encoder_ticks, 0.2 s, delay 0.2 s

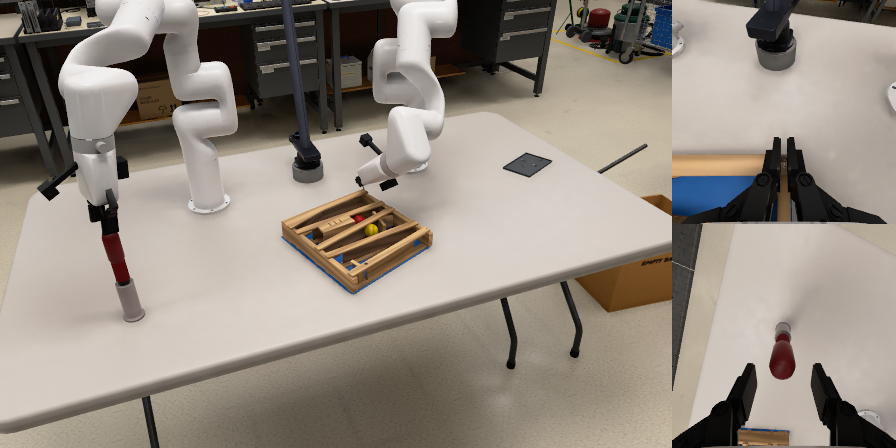R joints -8 0 -19 113 -6 61 45, 501 -567 261, 5 -13 -99, -93 -37 0, 58. L joints 24 12 2 134 33 78 -157, 254 97 93, -75 -23 -62, -29 96 0, 6. Camera 1566 -414 833, -81 26 -53, 33 94 -4
1962,2049,1838,3332,1977,2746,2561,58,2326,2188,2066,3575,2422,2941,258,6

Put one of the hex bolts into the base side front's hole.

1963,2049,1838,3332,1977,2746,2562,58,2331,2185,2073,3594,2432,2922,256,0
